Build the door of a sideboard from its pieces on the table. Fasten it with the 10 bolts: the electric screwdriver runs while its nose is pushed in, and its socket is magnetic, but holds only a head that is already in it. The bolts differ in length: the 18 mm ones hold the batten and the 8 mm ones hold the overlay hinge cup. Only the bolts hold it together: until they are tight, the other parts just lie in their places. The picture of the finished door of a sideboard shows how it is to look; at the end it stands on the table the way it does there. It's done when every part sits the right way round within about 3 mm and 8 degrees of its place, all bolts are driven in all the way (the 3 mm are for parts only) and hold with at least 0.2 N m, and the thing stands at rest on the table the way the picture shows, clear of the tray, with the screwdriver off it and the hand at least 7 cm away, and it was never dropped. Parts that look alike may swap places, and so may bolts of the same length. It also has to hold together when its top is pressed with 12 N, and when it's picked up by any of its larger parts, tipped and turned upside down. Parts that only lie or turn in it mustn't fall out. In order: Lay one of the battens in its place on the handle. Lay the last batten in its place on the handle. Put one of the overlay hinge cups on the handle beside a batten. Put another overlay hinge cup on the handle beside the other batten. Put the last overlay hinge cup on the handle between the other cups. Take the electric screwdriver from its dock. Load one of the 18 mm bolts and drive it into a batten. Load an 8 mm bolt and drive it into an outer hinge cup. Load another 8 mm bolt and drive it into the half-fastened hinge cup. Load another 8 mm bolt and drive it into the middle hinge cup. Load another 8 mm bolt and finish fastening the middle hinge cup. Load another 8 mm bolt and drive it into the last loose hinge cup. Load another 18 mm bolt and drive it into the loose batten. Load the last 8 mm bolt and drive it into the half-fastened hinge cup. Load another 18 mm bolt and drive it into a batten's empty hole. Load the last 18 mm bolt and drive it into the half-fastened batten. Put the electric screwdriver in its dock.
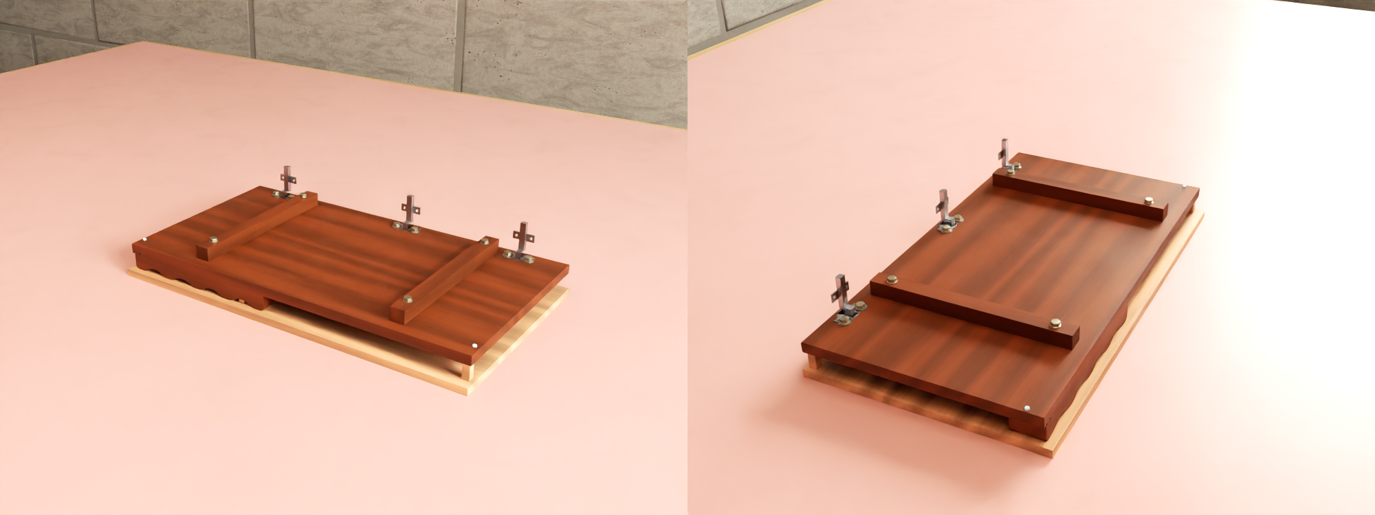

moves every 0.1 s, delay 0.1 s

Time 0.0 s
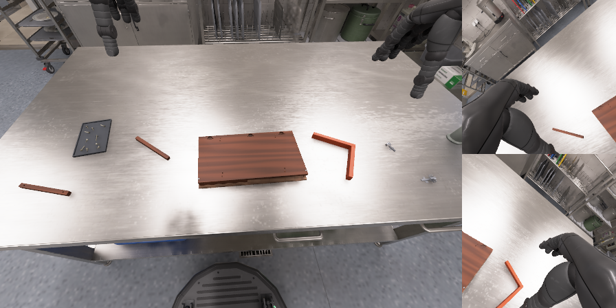C555 R571545331499600501495499600096t515488623i521606624m504606625r487607622l472604602e619505242 L454529335498600501507502400096t515512623i521394624m504394625r487393622l472396602e396530290

R499499499 L499499499
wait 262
R499497498 L499498498
R499491497e499491497 L499492497
R499482497501500500500e497479494 L499482496501500500500
R500473497e495467493 L500473496
R500469497e494461494 L499470497
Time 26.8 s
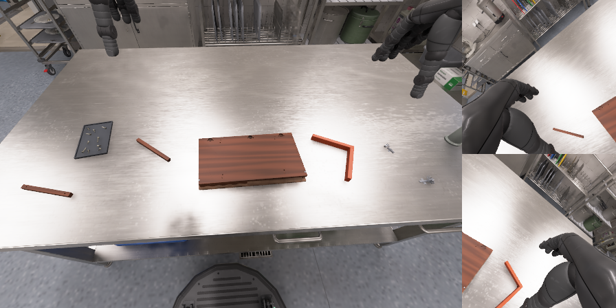C554 R576544332499600501495498600096t515488623i521606624m504606625r487607622l472604602e623504243 L459528336498600502507502400096t515512623i521394624m504394625r487393622l472396602e401529290

R499467498e494457495 L499468499
R499467500e494455497 L499467500e509476497
R499469501e496457499 L499469501
R499473501e499461500 L499474501
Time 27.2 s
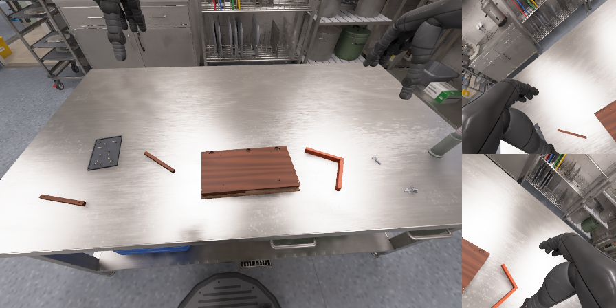C551 R576544338499600502494498600096t515488623i521606624m504606625r487607622l472604602e621500247 L459528341498600502508502400096t515512623i521394624m504394625r487393622l472396602e403529292

R499479501e501468502 L499479501
R499487500500500500500e503478503 L499488500500500500500e504492500
R499495500 L499496501
hold
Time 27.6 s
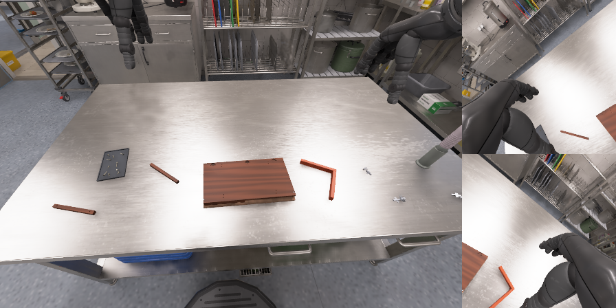C550 R576550342499600502494498600096t515488623i521606624m504606625r487607622l472604602e619503250 L459534345498600502508502400096t515512623i521394624m504394625r487393622l472396602e404537295

hold
hold
hold
hold
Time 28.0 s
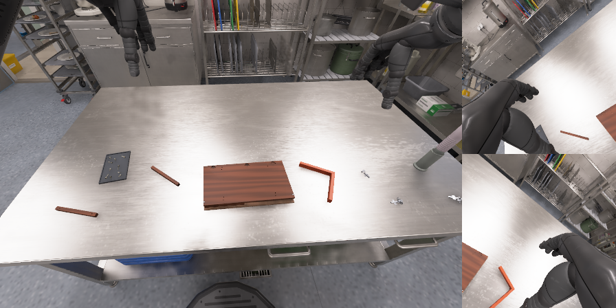C548 R571551348499600501493499600096t515488623i521606624m504606625r487607622l472604602e615503257 L454535350498600502509502400096t515512623i521394624m504394625r487393622l472396602e400538300

L499498498
hold
hold
hold
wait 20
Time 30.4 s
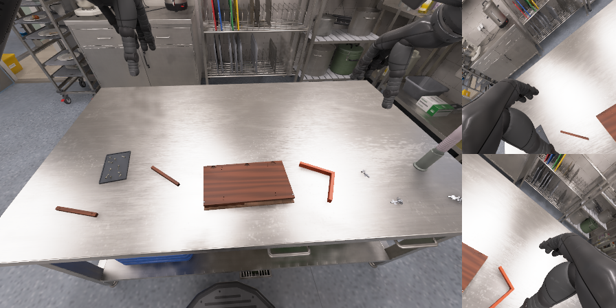C548 R571550348499600502493498600096t515488623i521606624m504606625r487607622l472604602e615503257 L454535350498600502509502400096t515512623i521394624m504394625r487393622l472396602e400538300

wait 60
Li501500500r500507501l500501500
Li502500500m501500500r500533498l502518507
Lm502500500r502562474l505549500
Li502500500r502556453l507563475
Lr503532451l505545455
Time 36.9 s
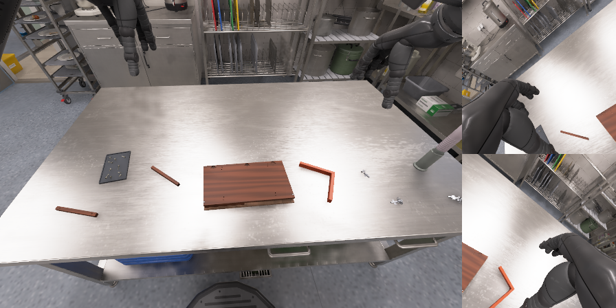C548 R571550348499600502493498600096t515488623i521606624m504606625r487607622l472604602e615503257 L454535350498600502509502400096t515512623i523395624m505394625r487443610l474430608e400538300

Ll503517458
Lr500501491l500501479
Lr500500498l501500496
Lr500500498l501500498
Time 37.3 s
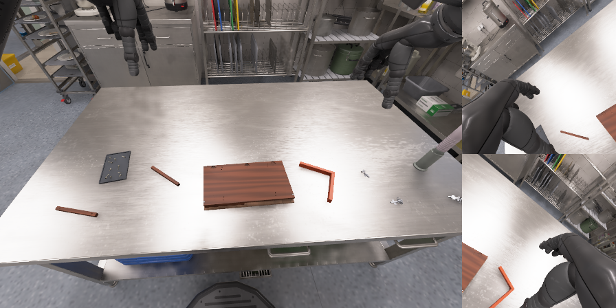C548 R571550348499600502493498600096t515488623i521606624m504606625r487607622l472604602e615503257 L454535350498600502509502400096t515512623i524395624m506394625r490460570l479462562e400538300

Ri501500500r500495501
Rm501500500r500472499l501485506 Lr500500498
Ri502500500m502500500r501440477l505454502 Lr500500498
Rr502441452l507437478
Rr505465447l506452454 Ll500500499
